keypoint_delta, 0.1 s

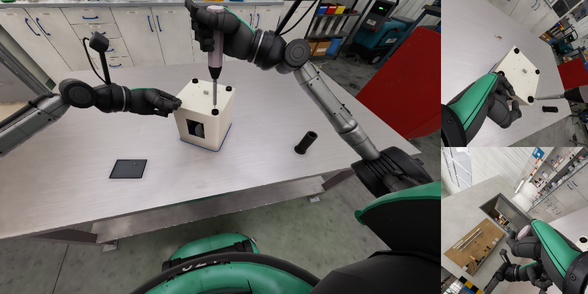R -66 88 347, -92 -6 -38, -37 -18 91, 0, tips 36 65 102, 20 36 70, 6 35 70, -9 30 68, -21 28 67. L -103 279 353, 94 33 -3, 13 -45 -88, 4, tips 17 -33 106, 18 -61 108, 7 -44 74, -10 -40 66, -21 -39 59. Base. Camera 510, 3 81 59, 100 -3 0

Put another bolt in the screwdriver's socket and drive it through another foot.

R499502499501503500500503500t498507495i501506482m500508485r498510481l498513480 L500503501499503507500499499t500499500i500501500m500500500r500500499l499500500 B500500500
